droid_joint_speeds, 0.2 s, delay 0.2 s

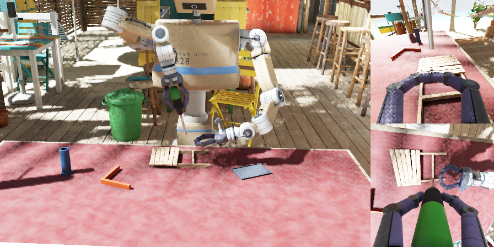R joints 118 15 -109 112 -55 17 101, 346 -64 267, 3 24 -97, 1 97 24, 28, tips 0 -22 145, 0 23 146. L joints 26 19 -36 70 -64 15 92, 352 6 102, 0 -97 -26, -100 2 -6, 0, tips 0 6 130, 0 -7 130. Torso joints 539. Base. Camera 1936 50 828, -93 -5 -37, -5 100 0

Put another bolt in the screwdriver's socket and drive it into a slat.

[0.00, 0.00, 0.00, 0.00, 0.00, 0.00, 0.00, 0.89, 0.000, 0.000, 0.000, 0.000, 0.000, 0.000, 0.03, -0.13, -0.07, -0.12, 0.07, -0.03, -0.03, 1.00, 0.000, 0.000, 0.000, 0.000, 0.000, 0.000, 0.000, 0.000, 0.000, 0.00]
